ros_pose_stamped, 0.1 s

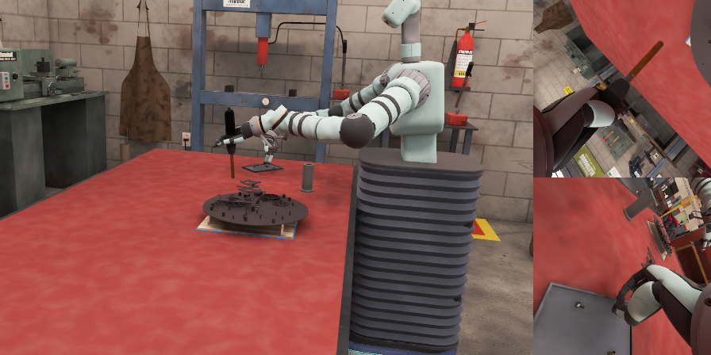R 555 -178 19, 21 0 -98, -25 97 -5, 0, tips 15 35 90, 16 46 91, 5 38 53. L 616 353 204, 71 64 -30, -61 77 18, 0, tips 15 -58 96, 18 -62 105, 4 -32 101. Base. Camera 216 1853 501, 16 -96 -25, -98 -17 5
right_pose: {position: {x: 0.5549, y: -0.1783, z: 0.0187}, orientation: {x: -0.127, y: 0.986, z: -0.013, w: 0.104}}
right_gripper: {position: 0.0000}
right_thumb: {thumb_x: 0.0153, thumb_y: 0.0346, thumb_z: 0.0895}
right_index: {index_x: 0.0157, index_y: 0.0457, index_z: 0.0907}
right_middle: {middle_x: 0.0055, middle_y: 0.0380, middle_z: 0.0527}
left_pose: {position: {x: 0.6162, y: 0.3533, z: 0.2038}, orientation: {x: -0.216, y: 0.776, z: 0.263, w: 0.531}}
left_gripper: {position: 0.0000}
left_thumb: {thumb_x: 0.0146, thumb_y: -0.0579, thumb_z: 0.0960}
left_index: {index_x: 0.0179, index_y: -0.0619, index_z: 0.1053}
left_middle: {middle_x: 0.0042, middle_y: -0.0316, middle_z: 0.1014}
base: {forward: 0.0000, left: 0.0000, turn_left: 0.000}

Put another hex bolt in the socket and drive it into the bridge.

right_pose: {position: {x: 0.5344, y: -0.1497, z: 0.0186}, orientation: {x: -0.180, y: 0.969, z: -0.002, w: 0.170}}
right_thumb: {thumb_x: 0.0162, thumb_y: 0.0392, thumb_z: 0.0869}
right_index: {index_x: 0.0168, index_y: 0.0422, index_z: 0.0890}
right_middle: {middle_x: 0.0055, middle_y: 0.0380, middle_z: 0.0526}
left_pose: {position: {x: 0.6132, y: 0.3079, z: 0.1987}, orientation: {x: -0.203, y: 0.804, z: 0.218, w: 0.514}}
left_thumb: {thumb_x: 0.0185, thumb_y: -0.0790, thumb_z: 0.0789}
left_index: {index_x: 0.0170, index_y: -0.0536, index_z: 0.1039}
left_middle: {middle_x: 0.0052, middle_y: -0.0259, middle_z: 0.0983}
